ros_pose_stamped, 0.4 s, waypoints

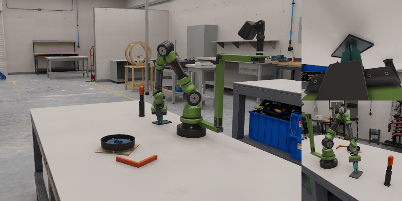R 63 -286 20, -26 -40 -88, 84 -54 0, 6. Camera 932 1552 513, -39 -90 -17, -92 40 0
pose: {position: {x: 0.0630, y: -0.2861, z: 0.0204}, orientation: {x: 0.851, y: 0.464, z: -0.215, w: 0.116}}
gripper: {position: 0.0061}

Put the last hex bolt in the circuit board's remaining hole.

pose: {position: {x: 0.0753, y: -0.2804, z: 0.0342}, orientation: {x: 0.851, y: 0.464, z: -0.215, w: 0.116}}
gripper: {position: 0.0001}
